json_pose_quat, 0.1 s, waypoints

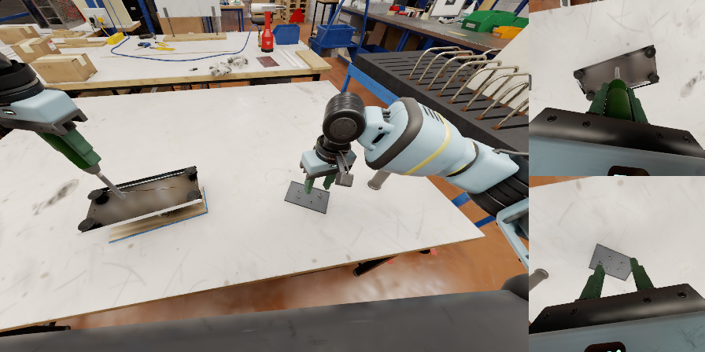R 474 -171 154, 0 0 -100, -19 98 0, 46. L 474 329 301, 0 0 -100, 26 97 0, 31. Base. Camera 195 -5 537, 65 -5 -76, -8 -100 0
{"right": {"position": [0.474, -0.171, 0.154], "rotation": [0.002, -0.096, 0.995, -0.002], "gripper": 0.046}, "left": {"position": [0.474, 0.329, 0.301], "rotation": [0.002, -0.130, -0.991, 0.000], "gripper": 0.031}, "base": [0.000, 0.000, 0.000]}

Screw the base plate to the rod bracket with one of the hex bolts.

{"right": {"position": [0.474, -0.171, 0.153], "rotation": [0.004, -0.099, 0.995, 0.002]}, "left": {"position": [0.474, 0.327, 0.302], "rotation": [0.002, -0.130, -0.991, -0.001], "gripper": 0.001}, "base": [-0.007, 0.015, 0.084]}
